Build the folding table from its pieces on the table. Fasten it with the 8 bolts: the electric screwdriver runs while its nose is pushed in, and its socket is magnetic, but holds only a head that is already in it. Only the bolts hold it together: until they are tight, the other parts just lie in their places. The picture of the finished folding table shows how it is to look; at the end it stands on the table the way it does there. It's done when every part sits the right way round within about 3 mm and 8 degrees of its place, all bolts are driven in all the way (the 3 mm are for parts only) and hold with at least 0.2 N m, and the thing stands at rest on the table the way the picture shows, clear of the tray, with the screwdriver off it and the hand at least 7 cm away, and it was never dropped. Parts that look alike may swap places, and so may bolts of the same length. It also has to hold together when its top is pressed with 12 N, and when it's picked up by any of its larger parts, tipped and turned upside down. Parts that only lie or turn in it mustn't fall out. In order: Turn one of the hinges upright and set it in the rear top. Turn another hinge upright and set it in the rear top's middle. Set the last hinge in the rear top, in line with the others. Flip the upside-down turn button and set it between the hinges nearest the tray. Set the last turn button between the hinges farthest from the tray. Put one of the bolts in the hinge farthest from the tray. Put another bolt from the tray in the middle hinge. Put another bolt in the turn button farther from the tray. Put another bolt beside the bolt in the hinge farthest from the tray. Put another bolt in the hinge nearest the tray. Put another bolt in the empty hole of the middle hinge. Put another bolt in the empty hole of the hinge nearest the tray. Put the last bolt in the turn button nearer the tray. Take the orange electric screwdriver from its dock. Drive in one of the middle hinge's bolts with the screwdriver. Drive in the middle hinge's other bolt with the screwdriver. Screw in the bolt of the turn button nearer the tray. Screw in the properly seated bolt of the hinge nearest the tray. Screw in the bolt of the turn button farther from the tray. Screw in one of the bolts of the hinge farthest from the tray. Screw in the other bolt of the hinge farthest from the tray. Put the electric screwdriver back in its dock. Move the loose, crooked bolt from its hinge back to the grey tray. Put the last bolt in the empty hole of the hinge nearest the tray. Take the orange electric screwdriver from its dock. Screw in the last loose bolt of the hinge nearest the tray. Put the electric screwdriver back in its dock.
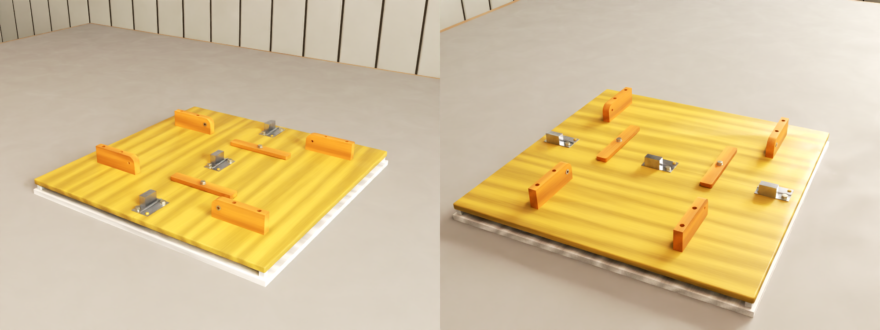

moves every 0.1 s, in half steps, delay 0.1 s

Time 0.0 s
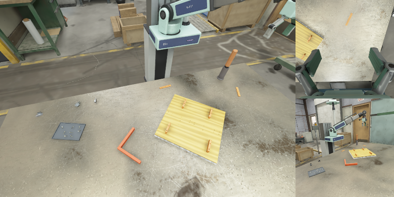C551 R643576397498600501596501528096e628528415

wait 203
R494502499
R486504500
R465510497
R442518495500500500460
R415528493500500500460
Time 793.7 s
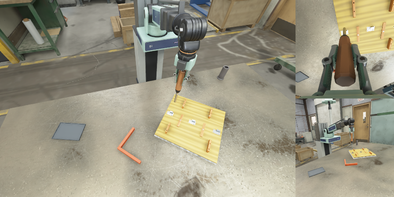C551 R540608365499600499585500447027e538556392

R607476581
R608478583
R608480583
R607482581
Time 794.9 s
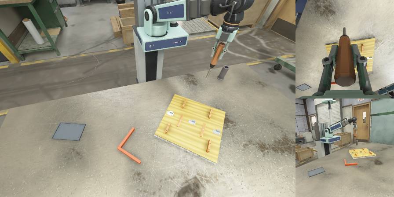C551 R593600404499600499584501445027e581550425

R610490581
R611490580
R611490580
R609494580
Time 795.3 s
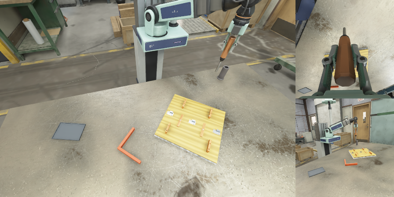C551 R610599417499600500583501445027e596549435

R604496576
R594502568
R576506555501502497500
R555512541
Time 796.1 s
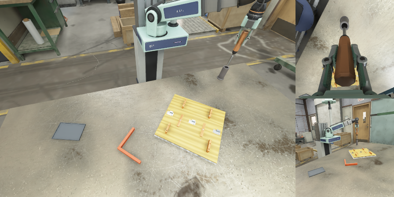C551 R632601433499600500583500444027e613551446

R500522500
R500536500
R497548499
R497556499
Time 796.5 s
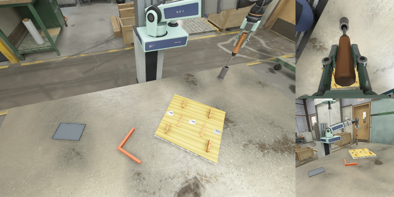C551 R633605433499600499583500444027e612555447

R497562499
R498564501
R500562500
R500556500
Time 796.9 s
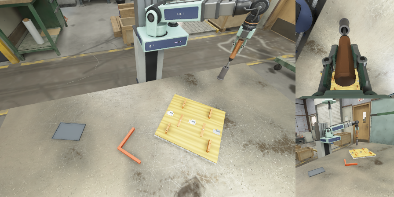C551 R632616433499600500583500444027e612564447

R500546500
R501534502
R501522502
R501512502
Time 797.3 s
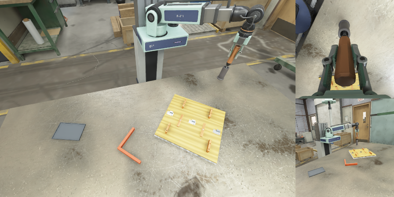C551 R633623433499600499583500444027e612569447

hold
hold
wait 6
R500500500
R499502503
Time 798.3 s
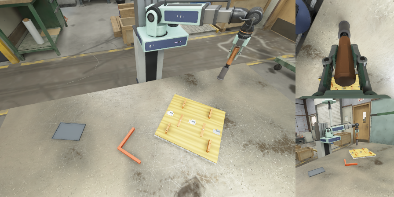C551 R633625433499600499583500444027e612570447

R499506503
R499508503
R501508502
R500508500
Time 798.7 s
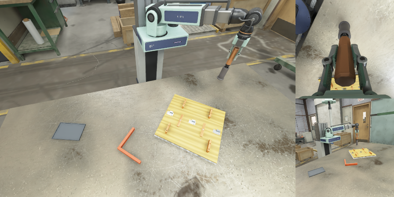C551 R633626433499600499583500444027e612571447

R500508500
R500510500
R500510500
R500508500
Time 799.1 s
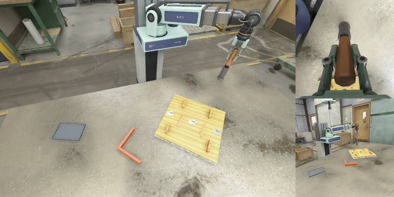C551 R633628433499600499583500444027e612573447

R500506500
R500504500
R500504500
hold
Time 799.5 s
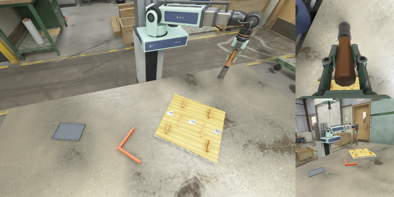C551 R633629433499600499583500444027e612573447

R500504500
R500498500
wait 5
R500500500500500500521
hold
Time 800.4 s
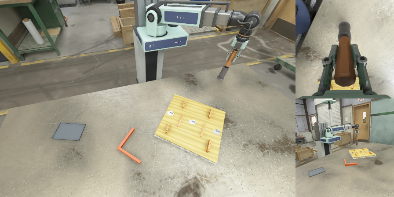C551 R633629433499600499583500444028e612574447

hold
hold
hold
R501492502
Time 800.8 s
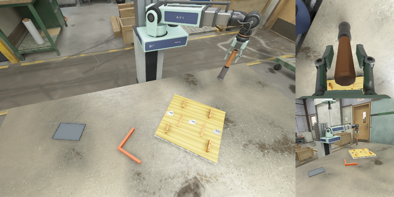C551 R633629433499600499583500444048e612574447

R501482502
R500462500
R500444500
R500424500
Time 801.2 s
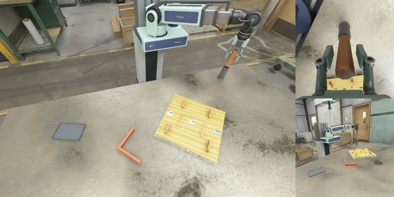C551 R633624433499600499583500444048e612570447

R500408500
R500406500
R500410500
R500428500
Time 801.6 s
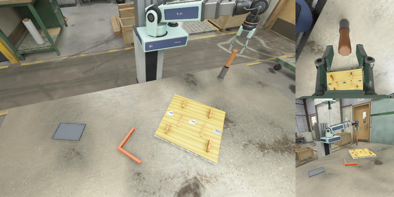C551 R633609433499600499583500444048e612558447

R500448500
R500470500
hold
hold
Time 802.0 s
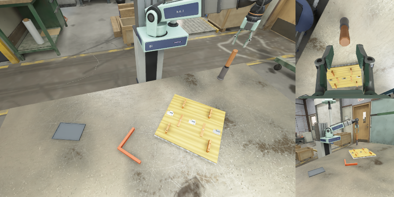C551 R633603433499600499583500444048e613552447

hold
hold
hold
hold
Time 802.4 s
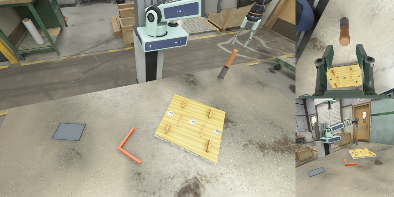C551 R633602433499600499583500444048e613552447

hold
hold
hold
hold
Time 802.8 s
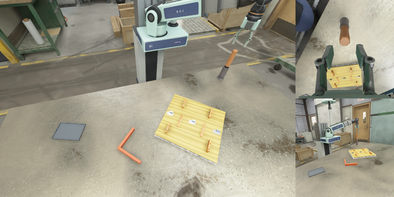C551 R633603433499600499583500444048e613552447

done
